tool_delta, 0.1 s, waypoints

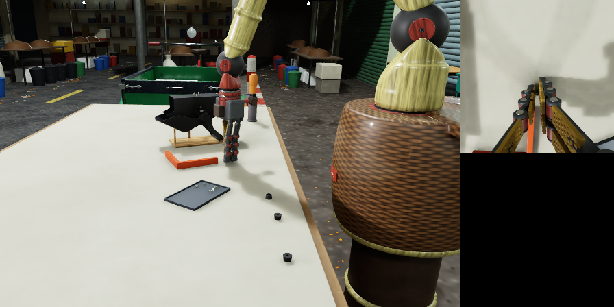R 1 376 1118, 0 100 0, 51 0 -86, 6. Base. Camera 400, 0 31 95, 100 -1 0

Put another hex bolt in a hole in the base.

R501500480500500500494 B500500500
